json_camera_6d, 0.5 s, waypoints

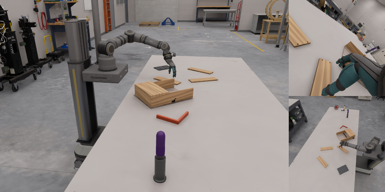R 212 -168 1746, 2 92 39, 33 37 -87, 76, tips 13 -5 104, 18 83 105, 4 84 105. Base. Camera 607, -1 -92 -40
{"arm": {"position": [0.212, -0.168, 1.746], "rotation": [0.945, -0.144, 0.293, 0.326, 0.368, -0.871], "gripper": 0.076, "thumb": [0.013, -0.005, 0.104], "index": [0.018, 0.083, 0.105], "middle": [0.004, 0.084, 0.105]}, "base": [0.000, 0.000, 0.000]}

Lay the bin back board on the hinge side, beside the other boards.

{"arm": {"position": [0.201, -0.171, 1.755], "rotation": [0.961, 0.099, -0.260, -0.277, 0.384, -0.881], "gripper": 0.076, "thumb": [0.013, -0.005, 0.104], "index": [0.018, 0.083, 0.105], "middle": [0.004, 0.084, 0.105]}, "base": [0.000, 0.000, 0.000]}
